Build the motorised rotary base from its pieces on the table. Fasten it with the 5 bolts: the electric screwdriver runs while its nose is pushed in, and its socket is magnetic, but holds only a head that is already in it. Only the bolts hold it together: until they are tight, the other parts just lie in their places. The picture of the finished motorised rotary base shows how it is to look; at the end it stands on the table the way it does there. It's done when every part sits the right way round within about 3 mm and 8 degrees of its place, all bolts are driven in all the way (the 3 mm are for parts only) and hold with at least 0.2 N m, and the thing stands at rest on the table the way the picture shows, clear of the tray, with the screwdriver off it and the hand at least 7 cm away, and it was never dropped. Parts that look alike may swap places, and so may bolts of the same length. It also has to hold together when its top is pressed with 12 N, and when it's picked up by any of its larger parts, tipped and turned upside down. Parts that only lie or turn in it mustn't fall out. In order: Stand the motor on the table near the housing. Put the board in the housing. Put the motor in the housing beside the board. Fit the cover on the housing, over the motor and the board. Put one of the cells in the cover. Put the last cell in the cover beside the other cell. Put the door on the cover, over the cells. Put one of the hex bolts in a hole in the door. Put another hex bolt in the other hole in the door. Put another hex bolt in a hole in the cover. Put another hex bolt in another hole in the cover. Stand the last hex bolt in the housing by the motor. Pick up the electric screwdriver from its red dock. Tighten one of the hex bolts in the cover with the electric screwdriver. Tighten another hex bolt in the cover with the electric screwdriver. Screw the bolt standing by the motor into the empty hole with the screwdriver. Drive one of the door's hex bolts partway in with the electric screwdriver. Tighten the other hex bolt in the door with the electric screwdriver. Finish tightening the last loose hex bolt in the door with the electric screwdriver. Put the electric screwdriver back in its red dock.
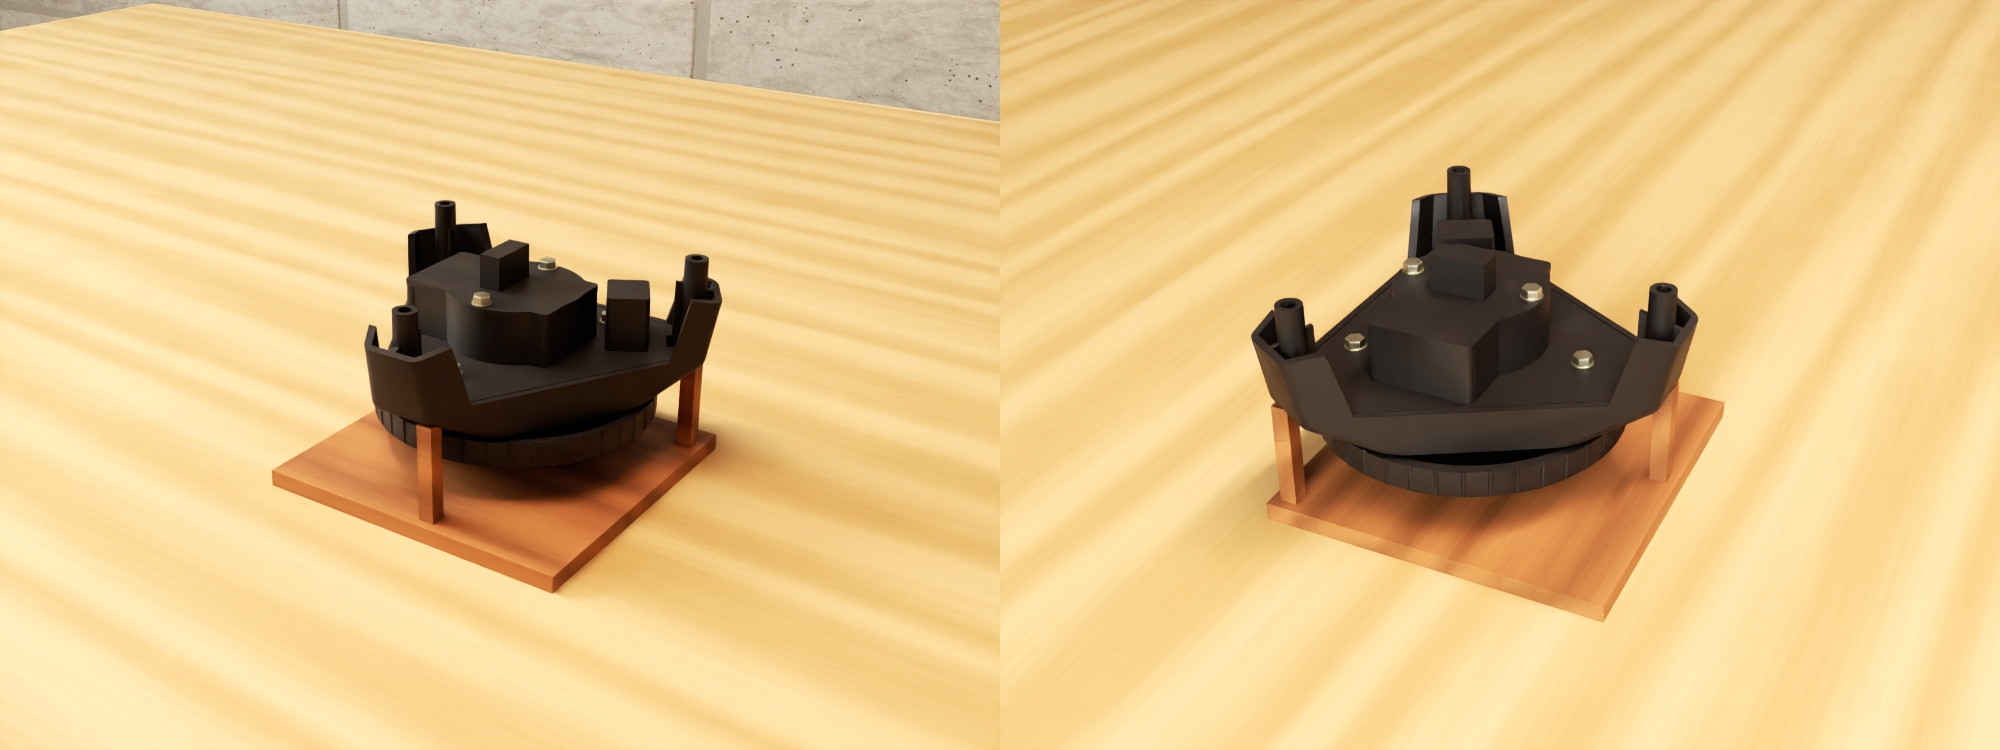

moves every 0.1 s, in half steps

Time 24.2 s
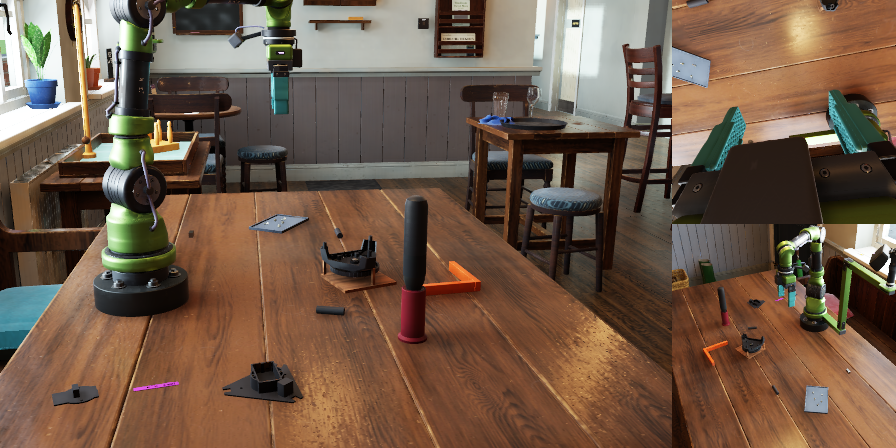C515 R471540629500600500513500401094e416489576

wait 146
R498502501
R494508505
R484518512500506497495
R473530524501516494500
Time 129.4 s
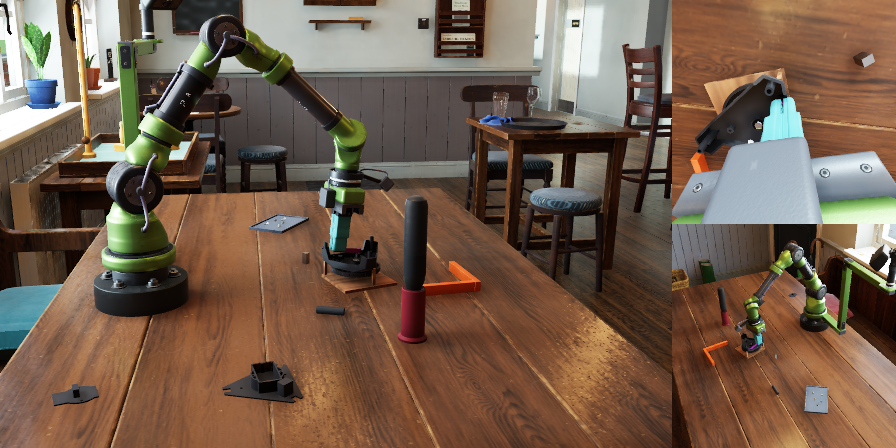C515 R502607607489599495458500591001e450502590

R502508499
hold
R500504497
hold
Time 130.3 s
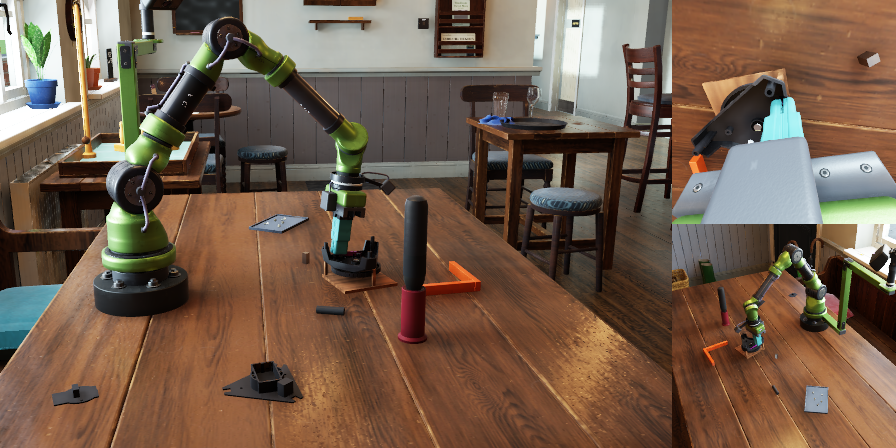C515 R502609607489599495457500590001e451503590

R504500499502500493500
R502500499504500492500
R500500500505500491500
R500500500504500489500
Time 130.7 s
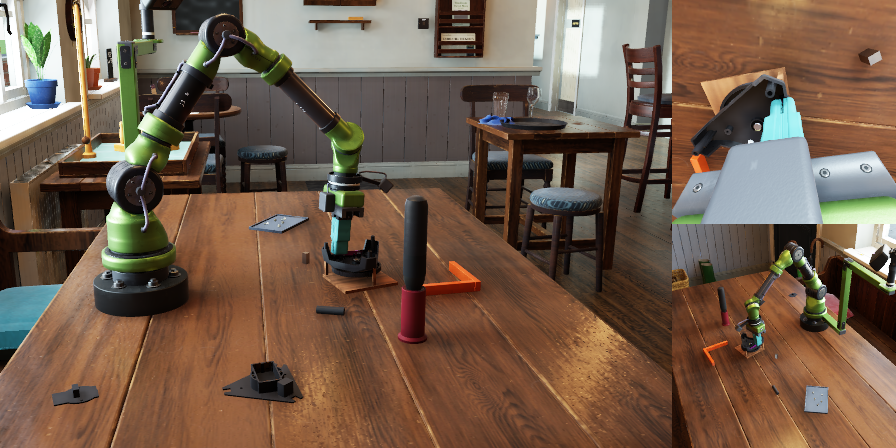C515 R503609607494600498457500590001e449501589

R500502500504500489500
R503502500504500492500
hold
R500502500500500497500
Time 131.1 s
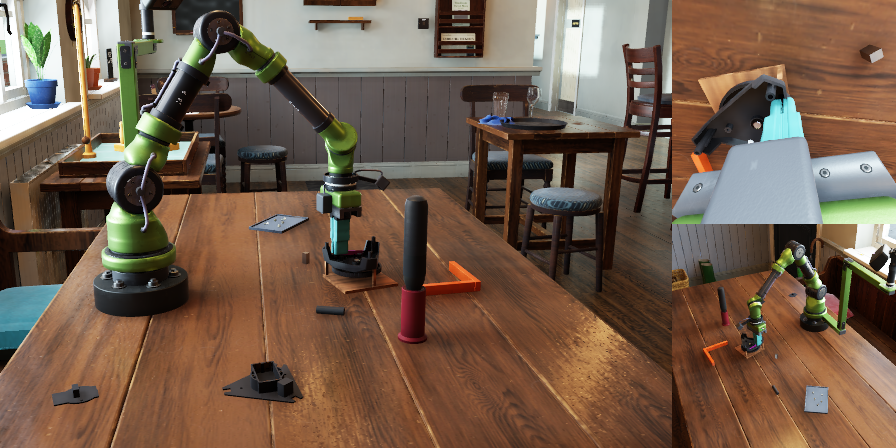C515 R503609607499600500457500590001e447500588

hold
hold
hold
hold
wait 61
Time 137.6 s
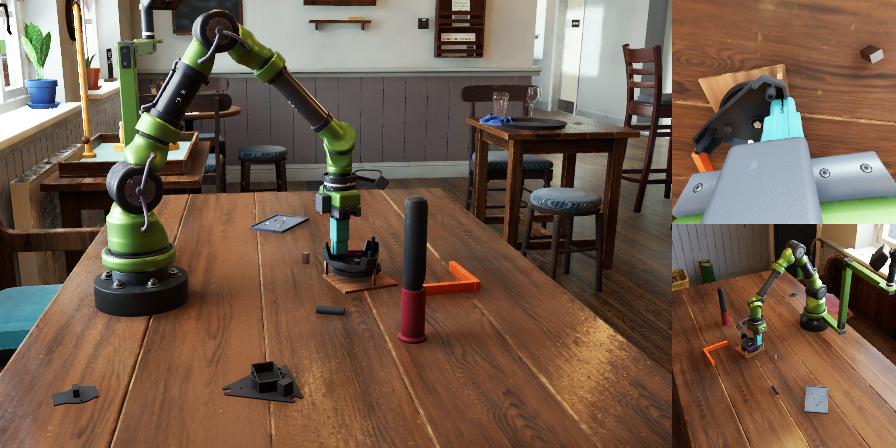C515 R503609607500600500457500590001e447500588

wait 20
R500502500503500500500
R500502500506500501500
R502502499506500501500
R502502499506500501500
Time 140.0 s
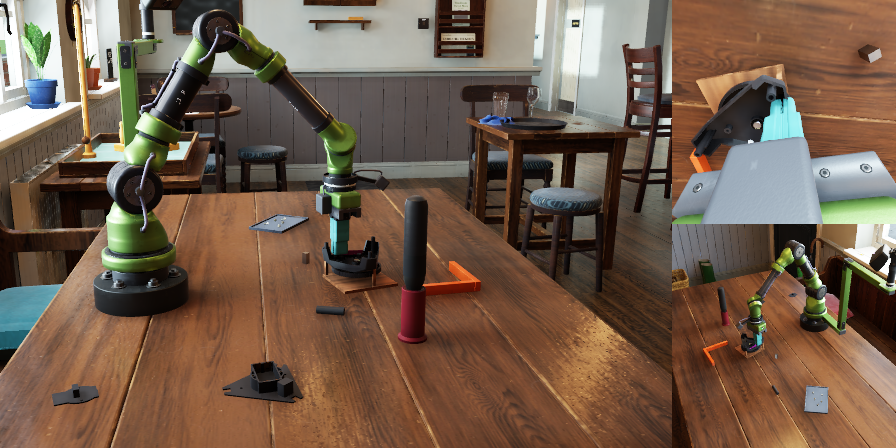C515 R503609607499600503457497590001e447500587

R502502499506500501500
R500500500506500501500
R500500500504502502500
R501500502503502500500
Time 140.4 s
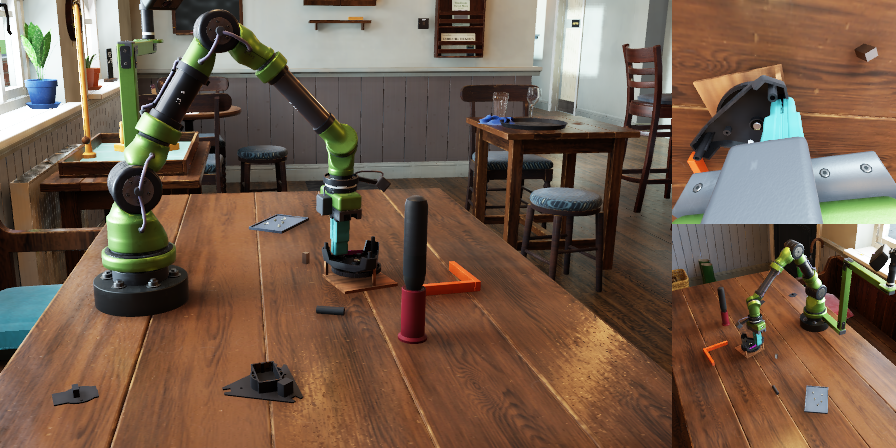C515 R503609607497600507458493591001e448500586

R501500502502502499500
hold
hold
R500500503500502497500
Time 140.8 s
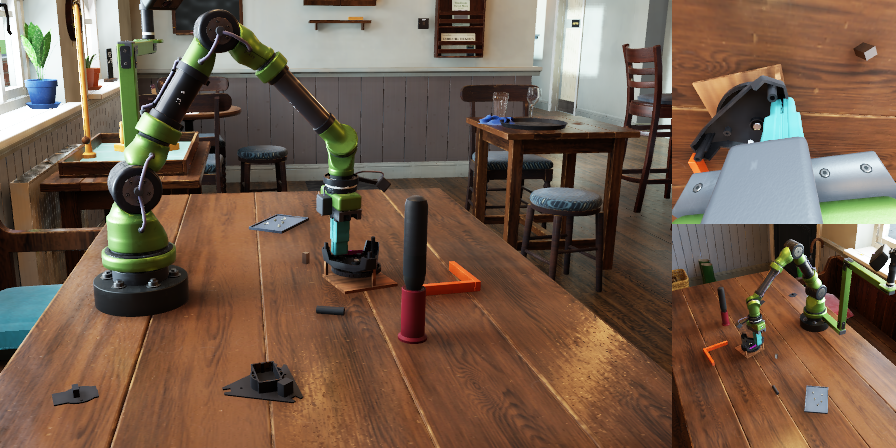C515 R503609607498600508459492591001e448500585

hold
R501502502502502496500
hold
R500502500502500496500
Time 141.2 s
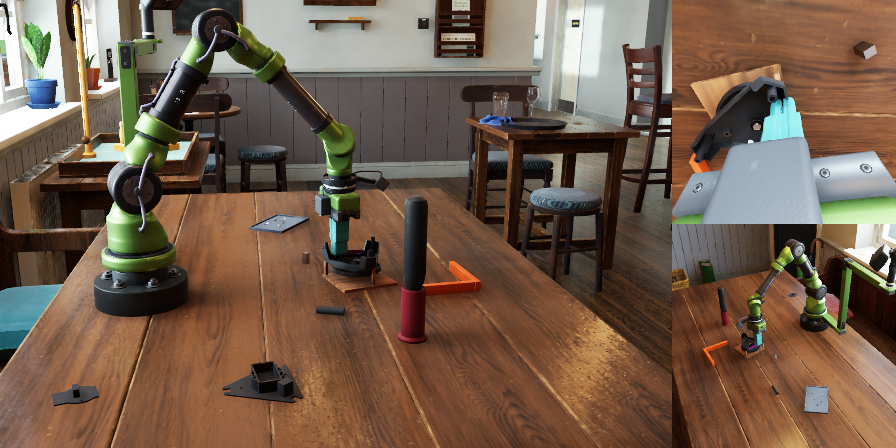C515 R503609607500600508460492591001e447499585

hold
R500502500502500499500
hold
hold
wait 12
